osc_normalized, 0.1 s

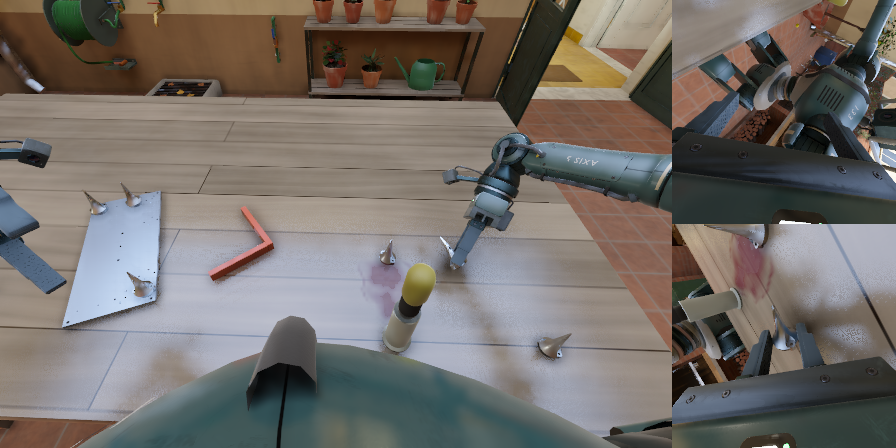R 396 -279 37, -51 50 -70, 58 -40 -71, 32. L 311 262 258, -58 -70 -42, -11 -44 89, 110. Base. Camera 107 -10 494, 66 -8 -75, -13 -99 0

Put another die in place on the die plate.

[-0.001, -0.003, -0.004, 0.188, -0.160, 0.105, 0.54, 0.000, 0.000, 0.000, 0.000, 0.000, 0.000, -1.00, 0.000, 0.000, 0.000]
